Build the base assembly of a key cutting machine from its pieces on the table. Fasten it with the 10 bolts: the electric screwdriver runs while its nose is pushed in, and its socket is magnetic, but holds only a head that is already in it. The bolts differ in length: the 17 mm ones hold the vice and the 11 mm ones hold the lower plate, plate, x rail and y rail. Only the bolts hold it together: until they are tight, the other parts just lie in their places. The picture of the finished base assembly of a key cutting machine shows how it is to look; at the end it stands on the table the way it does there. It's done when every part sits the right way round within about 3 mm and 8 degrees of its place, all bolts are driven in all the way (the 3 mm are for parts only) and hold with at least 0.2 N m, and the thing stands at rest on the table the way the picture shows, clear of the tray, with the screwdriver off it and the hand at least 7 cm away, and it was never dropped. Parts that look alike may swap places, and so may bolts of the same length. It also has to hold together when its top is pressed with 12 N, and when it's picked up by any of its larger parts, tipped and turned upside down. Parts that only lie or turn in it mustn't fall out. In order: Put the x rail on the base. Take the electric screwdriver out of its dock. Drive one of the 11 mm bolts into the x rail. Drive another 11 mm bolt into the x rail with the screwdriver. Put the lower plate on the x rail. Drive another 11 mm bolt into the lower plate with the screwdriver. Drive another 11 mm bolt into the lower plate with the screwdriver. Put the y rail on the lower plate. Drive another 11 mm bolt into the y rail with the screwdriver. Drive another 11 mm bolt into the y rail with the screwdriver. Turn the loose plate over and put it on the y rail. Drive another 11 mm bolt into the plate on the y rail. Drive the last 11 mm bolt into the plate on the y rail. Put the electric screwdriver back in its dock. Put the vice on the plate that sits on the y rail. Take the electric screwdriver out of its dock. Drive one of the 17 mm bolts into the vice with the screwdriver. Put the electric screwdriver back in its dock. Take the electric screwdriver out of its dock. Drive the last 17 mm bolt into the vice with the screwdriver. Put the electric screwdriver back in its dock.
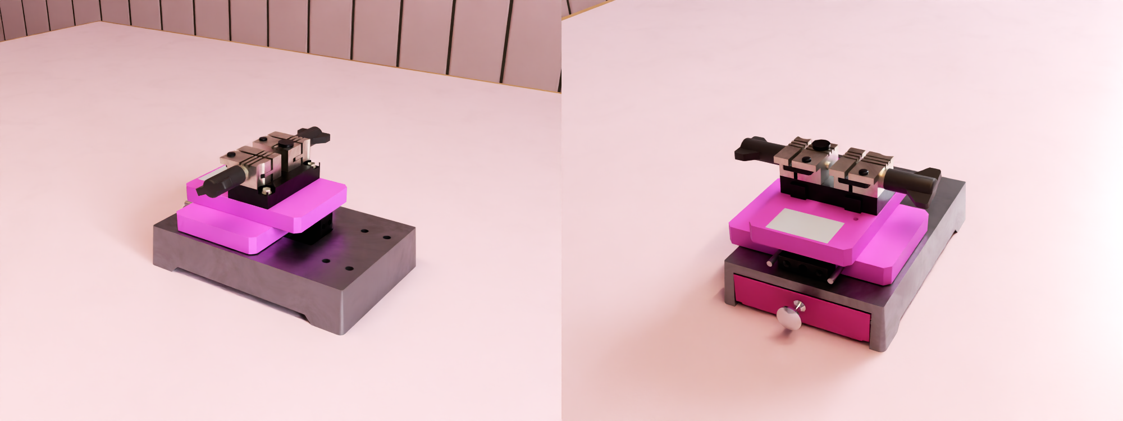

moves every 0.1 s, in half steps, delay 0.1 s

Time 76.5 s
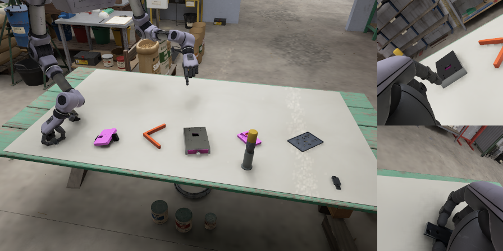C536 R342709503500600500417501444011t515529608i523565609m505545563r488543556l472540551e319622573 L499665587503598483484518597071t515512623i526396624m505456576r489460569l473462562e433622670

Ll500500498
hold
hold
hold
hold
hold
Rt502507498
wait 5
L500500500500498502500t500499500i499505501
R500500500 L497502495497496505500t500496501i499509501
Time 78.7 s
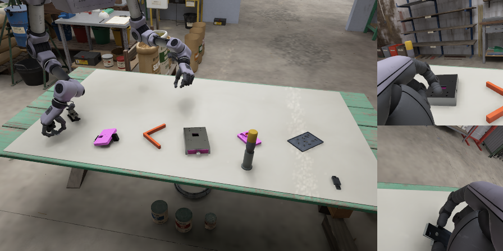C536 R348695504505600506421508439011t515529609i522564609m505545563r488543556l472540551e316620577 L487669570467580450446527580033t515488615i524424611m505456575r489460566l473463559e428625663

R576476511519468475500 L462518441477478561500t500497495i500503499
R578482511520466473500 L462518443479482560500t500497499
R583484512520468471500 L462518441479484560500t500498500
R583484514517468467500 L461518439481488562500t500494500i500503499m500500498r500500499l500500499
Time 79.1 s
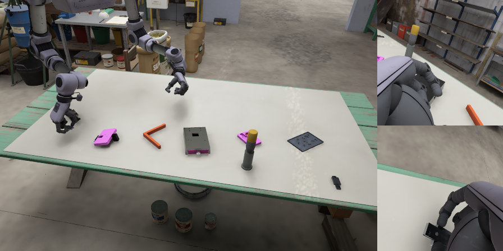C536 R365690507520595523441531425011t516529609i522564609m505545563r488543556l472540551e319620578 L478672557446549432426510566025t515482608i523427609m505456575r489460566l473463559e425627654

R583482514517468465500 L464518441484492563500t501492498i500506498m500500497r500500497l500500497
R581482512517470465500i499492497 L467518446485494559500t500499500i500500501m500501500r500500501l500500501
R583482512516470463500 L468518452487496552500i500498501r500500501l500500501
R579484513514472462500 L477514464492500537500
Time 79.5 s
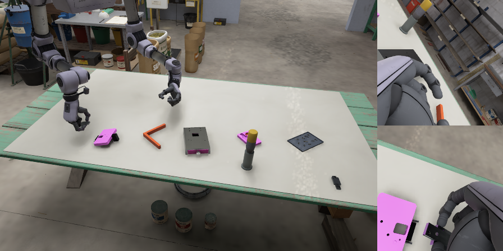C536 R383686511535585540469551420010t516529609i522564609m505545563r488543556l472540551e322622576 L470674544436513424423484562018t516476608i523430609m505457573r489460565l473463559e425628642

R581486514513474460500 L484508477495500524500t500502500
R583488514511476458500 L493504489497500513500t500501500
R585490513511476458500 L498502499499500504500
R583490514509478459500
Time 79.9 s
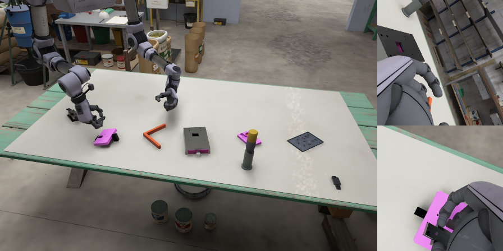C536 R401682514547569555502562422010t516529609i522564609m505545563r488543556l472540551e325624571 L467675539435499424427474563021t515479608i523428610m505457574r489460566l473463559e427628636

R586488515508480455500
R584488517508482455500 L500500500
R582486516508484455500
R584486517508486453500
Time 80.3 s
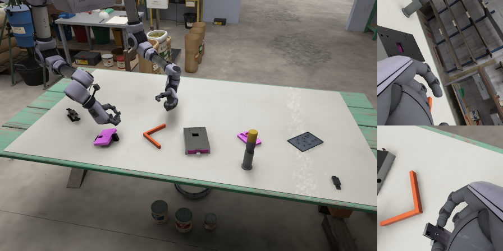C536 R420679519557548567534561428010t516529609i522564609m505545563r488543556l472540551e329626566 L467675539435499424427474563021t515479608i523428610m505457574r489460566l473463559e427628637

R584488517506488454500
R586490515506490454500
R585490511505492452500
R581490512504496454500
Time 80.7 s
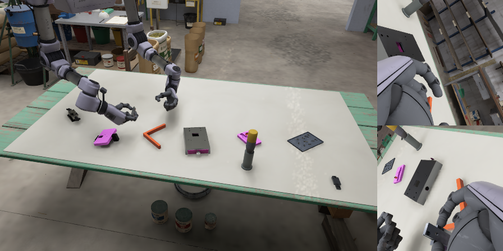C536 R439675523562524574560547435010t516529609i522564609m505545563r488543556l472540551e338628560 L467675540435499424427474563021t515479608i523428610m505457574r489460566l473463559e427628636

R578490519505498458500
R572490526504498466500
R560492527502500475500
R544496523503500485500
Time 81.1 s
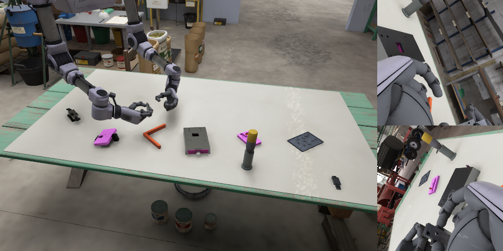C536 R455672528564503577573529438010t516529609i522564609m505545563r488543556l472540551e349628555 L467675539435499424427474563021t515479608i523428610m505457574r489460566l473463559e427628636

R526500516501500494500
R512500509
hold
hold
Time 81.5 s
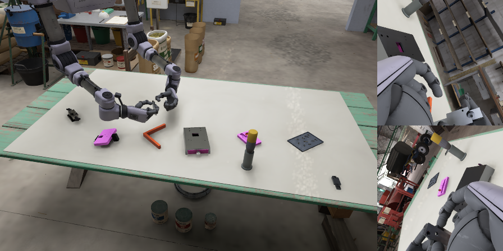C536 R460671531564500576574526438010t516529609i522564609m505545563r488543556l472540551e355628555 L467675539435499424427474563021t515479608i523428610m505457574r489460566l473463559e427628636

R500502500
hold
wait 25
L500500498
L496500493503504497500
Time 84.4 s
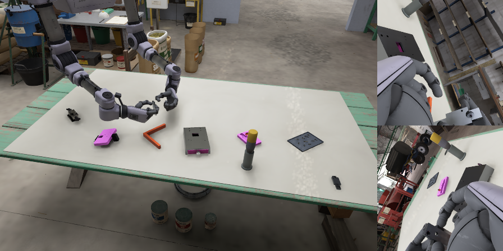C536 R460672531565500576574526438010t516529609i522564609m505545563r488543556l472540551e355628555 L467675539435499424427474563021t515479608i523428610m505457574r489460566l473463559e427628636

L492502485505508497500
R500498500 L486502476509512494500
L481502470512514489500
L475502465512514489500
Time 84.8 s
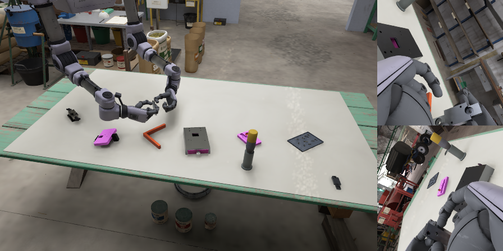C536 R460671531565500576574526438010t516529609i522564609m505545563r488543556l472540551e355628555 L464676536430506429430473566021t515479608i523428610m505457574r489460566l473463559e427628633

L474504469511512493500
L480504476507508496500
L486504483
L490502490
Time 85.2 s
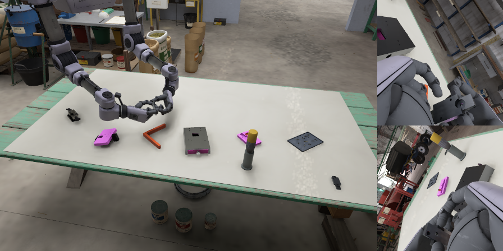C536 R460671531565500576574526438010t516529609i522564609m505545563r488543556l472540551e355628555 L459677530426513435434472570021t515479608i523428610m505457574r489460566l473463559e424627626

L493500496
hold
hold
Lt500498500i500502500
Ri499493497 Lt500495500i500505500
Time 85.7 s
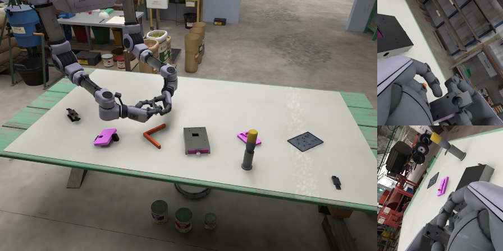C536 R460671531565500576574526438010t516529609i522564609m505545563r488543556l472540551e355628555 L458677529426514435434472570021t515479608i523428610m505457574r489460566l473463559e423627625

hold
Li500505500
Li500505500
Lt500504500i500505500
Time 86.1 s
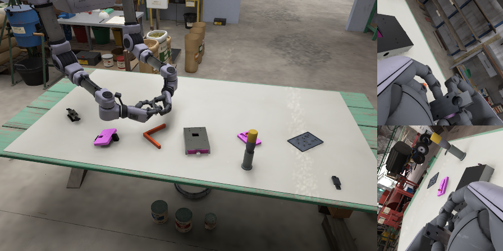C536 R460671531565500576574526438010t515529609i522564609m505545563r488543556l472540551e355628555 L458677529426514435434472570014t515475608i523434610m505457574r489460566l473463559e423627625

Li500505500
Lt500500499i500501499
Lt500495499i500502498m500500498r500500499l500500499
Lt501492498i500504497m500500497r500500497l500500497
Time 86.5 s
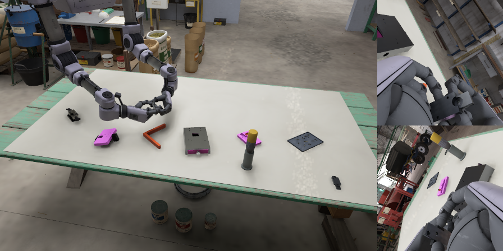C536 R460671531564500576574526438010t516529609i522564609m505545563r488543556l472540551e355628555 L458677529426514435434472570015t515477608i522437610m505457574r489460566l473463559e423627625

R500500500 Li500505498m500500497
Lt501494499i500507498m500500497r500500497
Lm500500497r500500497l500500498
Lt500494499m500500497l500500498
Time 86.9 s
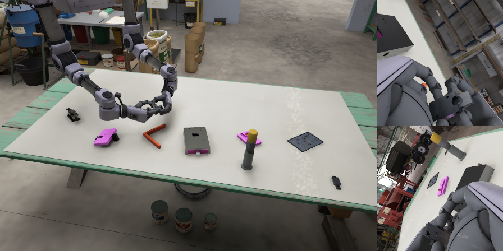C536 R460671531565500576574526438010t516529609i522564609m505545563r488543556l472540551e355628555 L458677529426514435434472570011t516474608i522438609m505457570r489460562l473463556e423627625

Lm500500497r500500497l500500498
Lm500500497r500499497l500499498
Lt501494498m500500497l500499498
Rt501506498i499495498 Lm500500497r500499498l500499498
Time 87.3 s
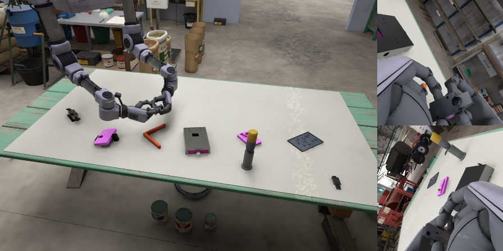C536 R460672531565500576574526438010t515529609i522564609m505545563r488543556l472540551e355628555 L458677529426514435434472570011t515474608i522438609m505457567r488459559l473462554e423627625

Rt500501500i500499500 Lr500499498l500499498
Rt500499500i500501500 Lm500499498
Lr500499499l500499499
Rt500498500i500502500 Lm500499499r500499499l500499499
